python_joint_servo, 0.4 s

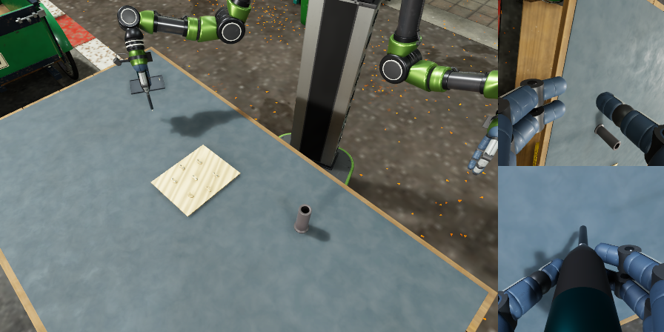R joints 54 16 89 42 -105 96, 421 -560 163, 1 1 -100, -75 -66 -1, 21, tips 0 -20 144, 12 20 146, -12 17 146. L joints 68 1 112 70 -86 114, 400 541 258, 54 -8 -84, 82 -16 55, 26, tips 0 22 146, 12 -21 147, -12 -21 147. Torso joints 698. Base. Camera 1194 251 992, -56 -28 -78, -44 90 0
right.servo_j([0.936, 0.281, 1.562, 0.735, -1.837, 1.684])
right.gripper.move(0.021)
right.move_thumb(0.000, -0.020, 0.144)
right.move_index(0.012, 0.020, 0.146)
right.move_middle(-0.012, 0.017, 0.146)
left.servo_j([1.192, 0.023, 1.949, 1.222, -1.499, 1.996])
left.gripper.move(0.026)
left.move_thumb(0.000, 0.022, 0.146)
left.move_index(0.012, -0.021, 0.147)
left.move_middle(-0.012, -0.021, 0.147)
torso.move(0.698)
base.move(0.000, 0.000, 0.000)

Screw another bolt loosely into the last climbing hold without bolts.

right.servo_j([0.699, 0.168, 1.714, 0.702, -1.684, 1.917])
right.gripper.move(0.007)
right.move_thumb(0.000, -0.002, 0.137)
right.move_index(0.012, -0.001, 0.137)
right.move_middle(-0.012, 0.001, 0.140)
left.servo_j([1.193, 0.024, 1.949, 1.223, -1.500, 1.996])
left.move_index(0.012, -0.020, 0.147)
